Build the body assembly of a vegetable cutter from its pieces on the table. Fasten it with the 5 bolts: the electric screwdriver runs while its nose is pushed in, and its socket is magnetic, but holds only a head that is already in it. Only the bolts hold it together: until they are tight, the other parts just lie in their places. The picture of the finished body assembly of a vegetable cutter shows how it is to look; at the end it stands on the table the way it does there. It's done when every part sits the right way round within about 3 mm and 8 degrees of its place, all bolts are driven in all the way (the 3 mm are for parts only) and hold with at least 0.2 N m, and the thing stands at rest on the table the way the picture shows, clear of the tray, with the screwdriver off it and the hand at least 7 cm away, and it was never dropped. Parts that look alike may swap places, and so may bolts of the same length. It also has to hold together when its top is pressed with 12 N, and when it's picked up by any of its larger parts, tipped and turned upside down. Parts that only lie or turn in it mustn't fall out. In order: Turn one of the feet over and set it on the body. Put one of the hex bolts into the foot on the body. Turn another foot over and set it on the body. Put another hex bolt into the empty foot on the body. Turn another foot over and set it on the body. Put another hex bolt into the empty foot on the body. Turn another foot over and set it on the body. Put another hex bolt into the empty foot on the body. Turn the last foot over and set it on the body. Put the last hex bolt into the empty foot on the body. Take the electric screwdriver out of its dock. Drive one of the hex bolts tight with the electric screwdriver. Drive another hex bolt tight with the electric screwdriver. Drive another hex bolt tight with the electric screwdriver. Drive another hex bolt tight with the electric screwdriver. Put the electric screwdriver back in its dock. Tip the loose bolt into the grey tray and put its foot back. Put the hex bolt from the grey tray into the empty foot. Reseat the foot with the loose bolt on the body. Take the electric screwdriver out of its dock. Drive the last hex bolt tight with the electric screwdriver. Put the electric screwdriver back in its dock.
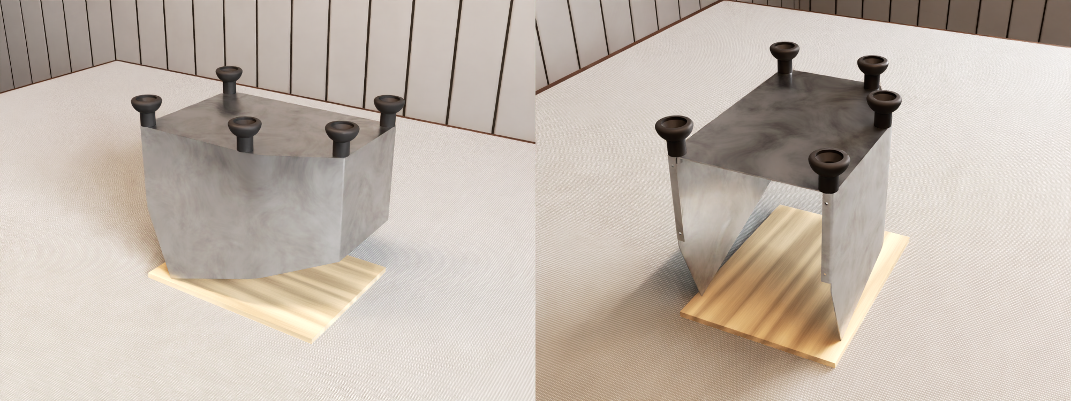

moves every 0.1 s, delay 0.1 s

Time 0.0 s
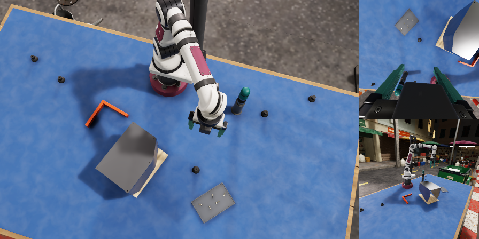C573 R517743318500600500404500529080

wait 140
R500501500
R500503499501498500500
R500507498503495499500
R500512497505491499500
R500516496506488499500
R499520495507486499500
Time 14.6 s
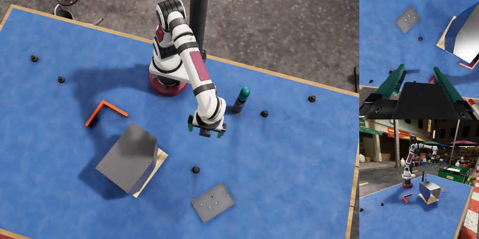C573 R517746318501600505402500522080

R498522495508484499500
R498523495509483500500
R499523495509483501472
R499523495508483501500
R499523495508483501500
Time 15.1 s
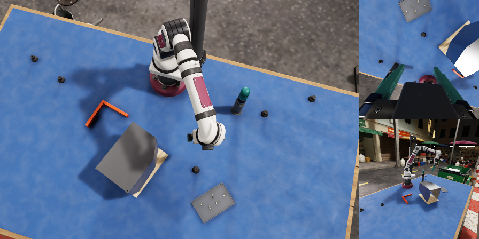C573 R516758315498598521400500492080

R499523494508484502500
R499523494508483503500
R498522494508483503500
R497522493508483504500
R497523493507483504500
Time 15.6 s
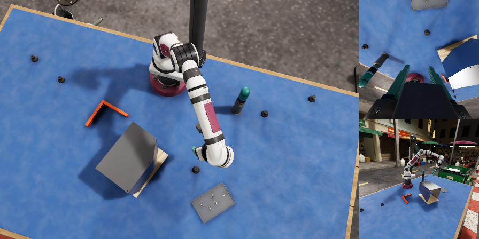C573 R515770312486593534408500461052

R497523493507483505500
R497523493506483505500
R497523493506484505500
R498523493506483506500
R498523493506483507500
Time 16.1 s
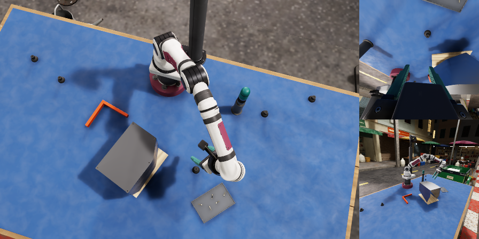C573 R513782308466586539425500434052

R498524493505483507500
R497523493504483507500
R497522492504483507500
R498521491504483508500
R498522491503483508500
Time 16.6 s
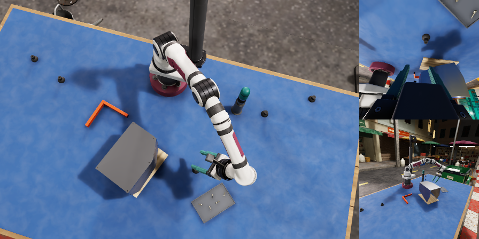C573 R511795304444576533449500414052

R498522492503483508500
R498521492502483508500
R498521492501484508500
R499519493501486507500
R500515494501488506500
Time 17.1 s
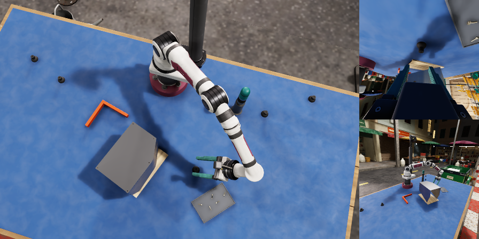C573 R510806299425563517478499403052

R500510495500491504500
R500506497500495502500
hold
R500500500
hold
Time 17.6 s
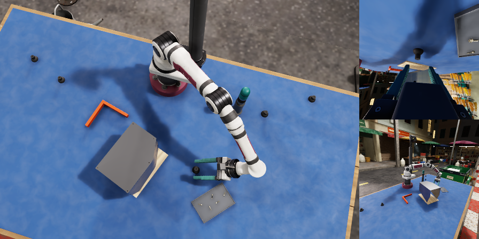C573 R510811297419558507491500400052

hold
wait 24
R500501500
R500503501
R500506502
R501511502
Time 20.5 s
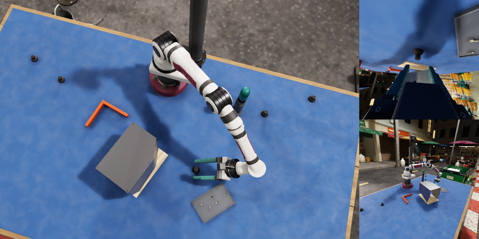C573 R510812297419558507491500400052

R501515503
R501518503
R500517502500499499500
R500513501
R500509500
